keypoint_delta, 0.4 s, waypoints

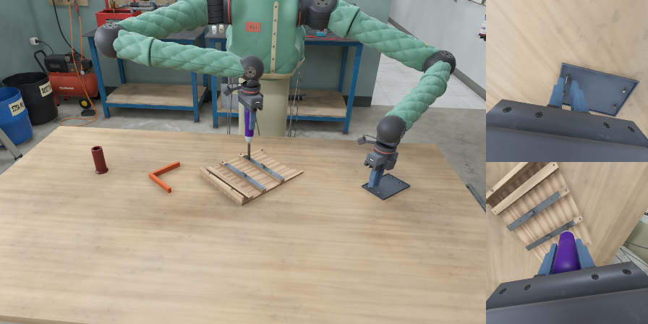R 26 585 1213, -2 100 0, -41 0 91, 33. L 462 731 1042, -9 100 -5, 84 10 53, 14. Base. Camera 760, 0 53 85, 100 0 0

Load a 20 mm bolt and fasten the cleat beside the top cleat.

R500504500486500531513501470 L501506501499500498499499498 B500500500
